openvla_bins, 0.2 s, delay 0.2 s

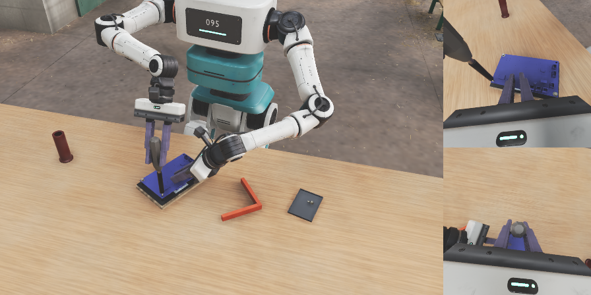R -184 36 1053, -12 97 22, -97 -16 18, 30. L -141 93 1197, -66 36 67, 40 -58 71, 14. Base. Camera 893, 1 -77 -64

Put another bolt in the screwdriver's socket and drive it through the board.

128 129 128 128 128 128 1 128 130 129 128 128 128 27 128 128 128
